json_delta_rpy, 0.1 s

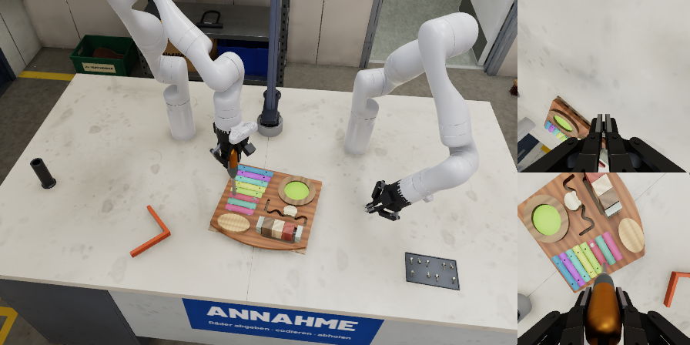R 362 -84 201, 0 1 -100, 76 -65 -1, 34. L 405 354 82, -18 -49 -85, 82 40 -40, 4. Camera 1191 87 1103, -65 -7 -75, -11 99 0

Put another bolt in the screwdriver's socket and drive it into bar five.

{"right": {"position": {"x": 0.0, "y": 0.0, "z": 7.4}, "grip": 0.00}, "left": {"position": {"x": -10.5, "y": -8.6, "z": 0.0}, "rotation": {"roll": -2.4, "pitch": -1.1, "yaw": -2.8}, "grip": 0.00}}
